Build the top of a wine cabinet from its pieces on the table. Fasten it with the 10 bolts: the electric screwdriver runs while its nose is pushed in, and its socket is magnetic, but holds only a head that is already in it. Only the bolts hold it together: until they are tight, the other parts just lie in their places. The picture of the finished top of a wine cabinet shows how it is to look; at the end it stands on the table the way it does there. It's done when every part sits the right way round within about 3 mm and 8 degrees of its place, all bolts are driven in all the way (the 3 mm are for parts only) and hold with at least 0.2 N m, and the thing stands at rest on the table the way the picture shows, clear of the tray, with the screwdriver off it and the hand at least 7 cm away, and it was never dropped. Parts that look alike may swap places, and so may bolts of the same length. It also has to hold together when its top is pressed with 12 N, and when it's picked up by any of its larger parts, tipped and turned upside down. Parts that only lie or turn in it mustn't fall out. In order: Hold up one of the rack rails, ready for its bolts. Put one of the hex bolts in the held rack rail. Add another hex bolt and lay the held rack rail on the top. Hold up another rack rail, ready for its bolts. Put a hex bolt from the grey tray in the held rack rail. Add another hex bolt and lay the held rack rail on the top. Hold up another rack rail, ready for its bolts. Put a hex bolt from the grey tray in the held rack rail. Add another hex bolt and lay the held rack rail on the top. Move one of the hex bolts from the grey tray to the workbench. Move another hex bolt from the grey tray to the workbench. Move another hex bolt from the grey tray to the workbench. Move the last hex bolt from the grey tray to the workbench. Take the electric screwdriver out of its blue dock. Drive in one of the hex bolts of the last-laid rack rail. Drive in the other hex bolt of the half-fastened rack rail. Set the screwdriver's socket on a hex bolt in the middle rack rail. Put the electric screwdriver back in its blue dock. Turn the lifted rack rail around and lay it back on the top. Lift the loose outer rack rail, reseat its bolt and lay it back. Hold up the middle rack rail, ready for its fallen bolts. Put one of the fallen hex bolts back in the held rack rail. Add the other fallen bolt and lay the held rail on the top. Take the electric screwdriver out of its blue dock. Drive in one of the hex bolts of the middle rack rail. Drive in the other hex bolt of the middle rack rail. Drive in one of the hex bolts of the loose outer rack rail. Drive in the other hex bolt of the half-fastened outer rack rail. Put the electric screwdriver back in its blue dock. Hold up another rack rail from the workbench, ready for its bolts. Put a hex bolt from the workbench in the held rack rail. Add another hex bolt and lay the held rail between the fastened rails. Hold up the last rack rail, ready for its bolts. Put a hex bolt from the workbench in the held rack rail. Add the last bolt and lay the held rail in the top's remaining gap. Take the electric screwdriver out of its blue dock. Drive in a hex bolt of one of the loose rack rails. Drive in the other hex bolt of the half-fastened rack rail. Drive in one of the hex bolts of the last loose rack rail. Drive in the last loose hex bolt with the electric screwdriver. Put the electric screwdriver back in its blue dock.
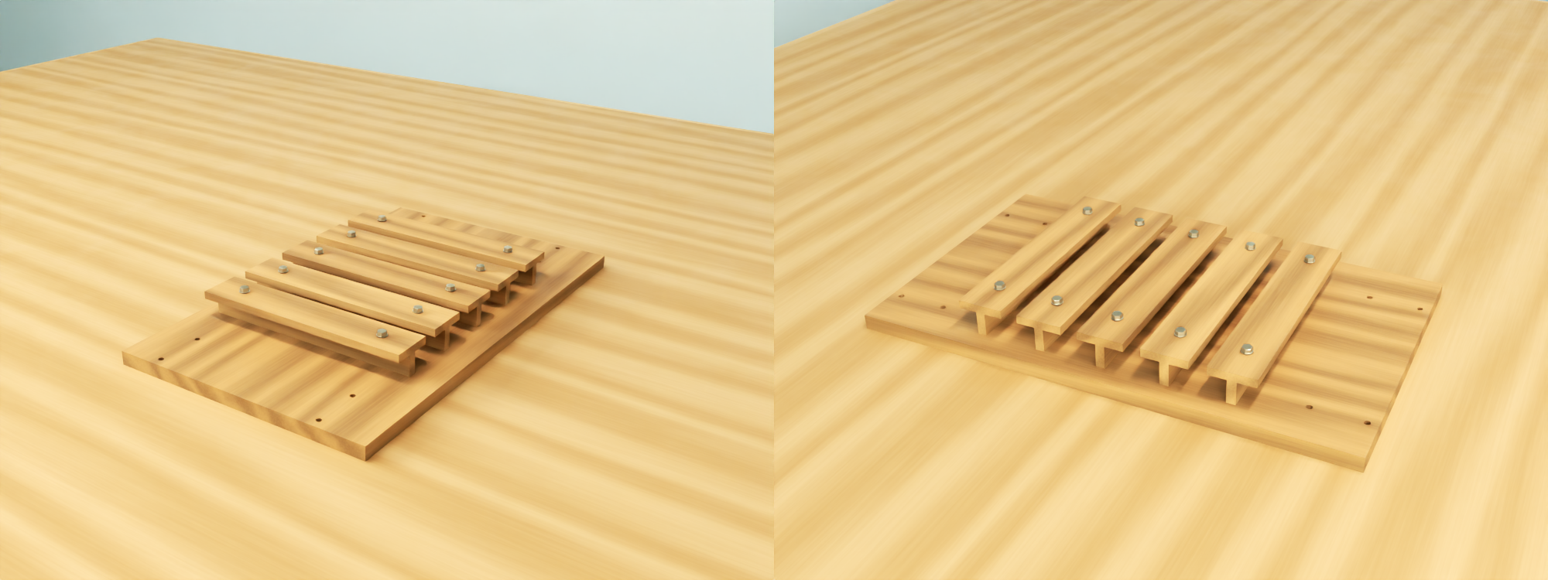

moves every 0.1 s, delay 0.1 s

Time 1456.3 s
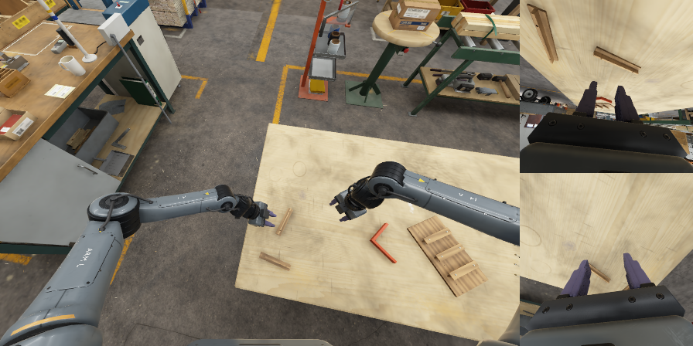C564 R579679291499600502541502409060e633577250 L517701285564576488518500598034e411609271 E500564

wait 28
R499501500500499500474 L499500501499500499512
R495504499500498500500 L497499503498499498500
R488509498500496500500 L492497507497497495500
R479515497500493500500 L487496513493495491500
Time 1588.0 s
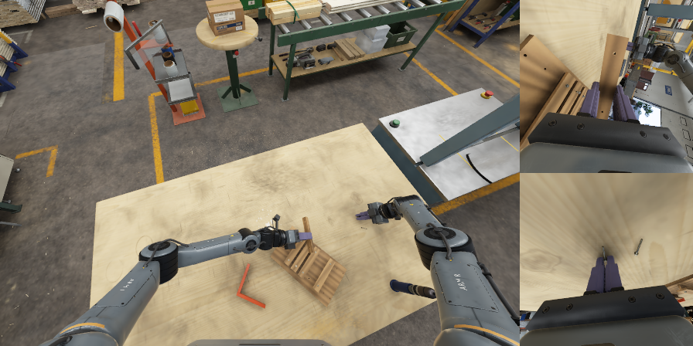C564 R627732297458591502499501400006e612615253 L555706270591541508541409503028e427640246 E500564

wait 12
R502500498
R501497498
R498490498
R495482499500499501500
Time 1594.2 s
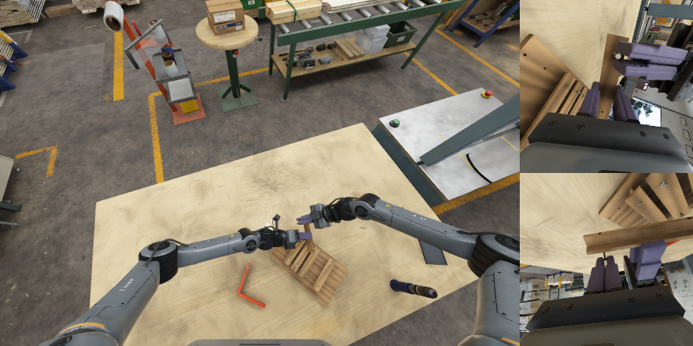C564 R542702286430571494510501401006e627599247 L555706270591541508541409503028e427640247 E500564

R502501501
hold
hold
hold
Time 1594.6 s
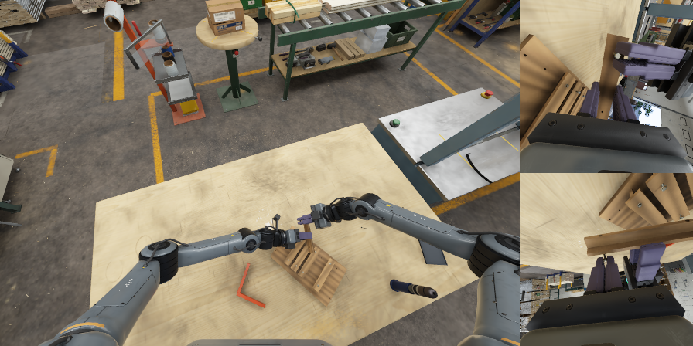C564 R543702286430571494510501401006e627599247 L555706270591541508541409504028e427640247 E500564

hold
R502501500
R504502500
R505502500
R505502501
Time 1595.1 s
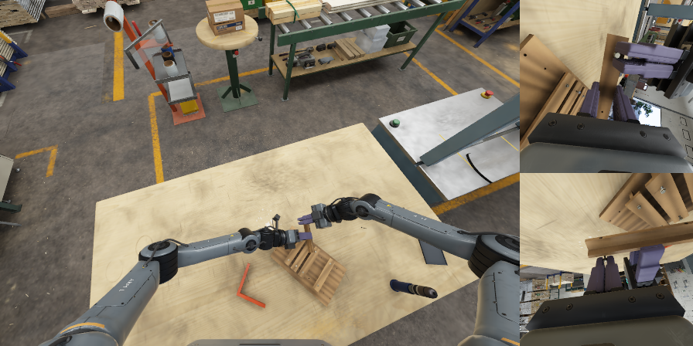C564 R544702286430571494510501400006e627599246 L555706270591541508541409504028e427640247 E500564

R505502501
R504502501
R503502501
R502501501
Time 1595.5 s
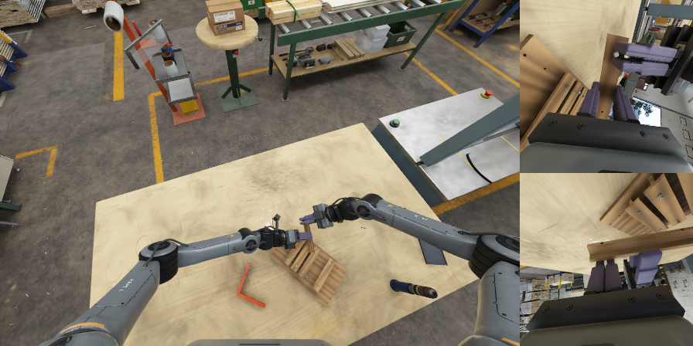C564 R545703287430571493510501401006e627599246 L555706270591541508541409503028e427640247 E500564

hold
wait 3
R500500500500500500515
R500500500500500500508
hold
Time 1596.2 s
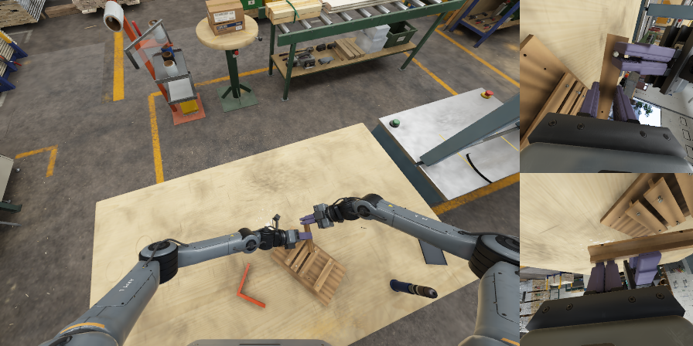C564 R546703287430571493510501401006e627599246 L555706270591541508541409503028e427640247 E500564

hold
hold
hold
hold
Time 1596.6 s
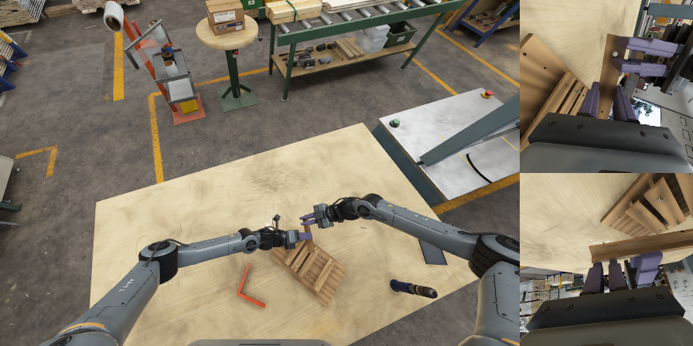C564 R546703287430571493510501401014e627599246 L555706269591541508541409503028e427640246 E500564

R501499500
R501497500
R504491500
R508484500
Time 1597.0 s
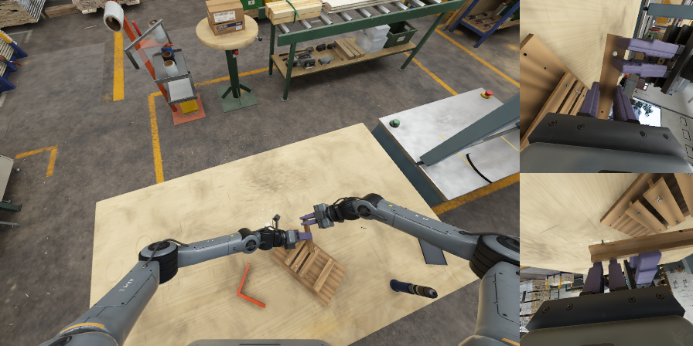C564 R546702287430571493510501401014e628598246 L555706270591541508541409503028e427640247 E500564

R516483501500501499500
R524487501500502498500
R532496499500503496500
R538507499499505495500
